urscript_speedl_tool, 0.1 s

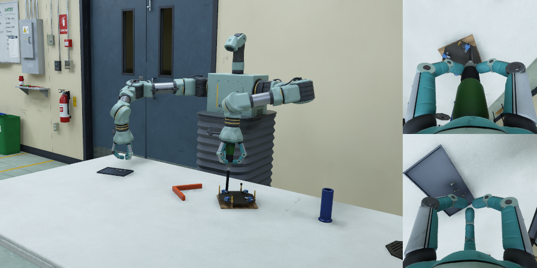R -354 474 1837, 6 98 18, 98 -9 19, 10, tips 0 -13 133, 12 7 133, -11 6 133. L 121 395 1501, -4 100 -4, -21 3 98, 23, tips 0 20 131, 15 -11 132, -19 -7 133. Base. Camera 538, 1 18 98, 100 -3 0

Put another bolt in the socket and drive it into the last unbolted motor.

speedl(in_tool([0.000, 0.000, 0.000, 0.00, 0.00, 0.00]), a=5) # right
rq_move(236) # right
set_thumb([0.000, 0.000, 0.000]) # right
set_index([0.000, 0.000, 0.000]) # right
set_middle([0.000, 0.000, 0.000]) # right
speedl(in_tool([-0.003, -0.007, 0.007, 0.00, 0.00, 0.00]), a=5) # left
rq_move(240) # left
set_thumb([0.000, 0.000, 0.000]) # left
set_index([0.000, 0.000, 0.000]) # left
set_middle([0.000, 0.000, 0.000]) # left
set_base([0.000, 0.000, 0.00])
